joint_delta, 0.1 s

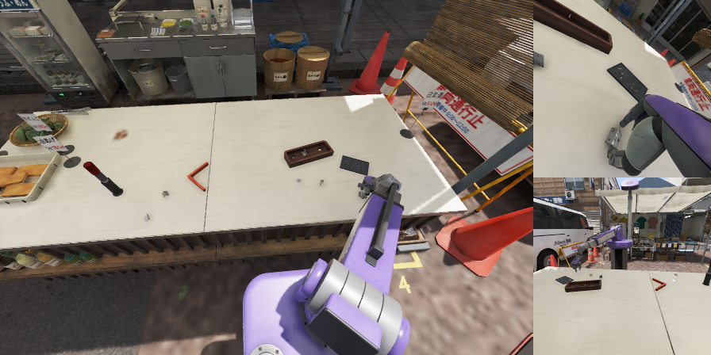R joints 42 70 60 18 -41 -34, 524 -355 788, -8 3 -100, 94 -32 -8, 20, tips 15 20 122, 15 75 123, 6 36 87, -8 32 78, -18 32 70. Torso joints 683. Base. Head -5 54. Camera 28 163 1653, 59 -5 -81, -9 -100 0

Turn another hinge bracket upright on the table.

R500492503505507494499t500500500i500501500m500500500r500500500l500500500 B500500500
